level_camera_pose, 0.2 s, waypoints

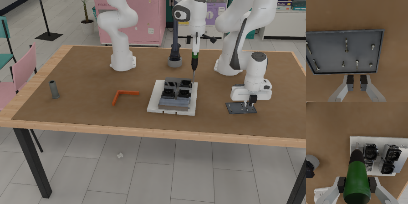R 217 690 1435, 0 100 1, -14 1 -99, 37. L 482 893 1196, 0 100 0, 100 0 -1, 11. Camera 939, -2 59 81, 100 3 0
R554673609500600501486501401037 L621723549500600500600500499011

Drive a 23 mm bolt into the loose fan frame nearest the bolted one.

R553673609500600501487501401000 L621726549500600500600500498011
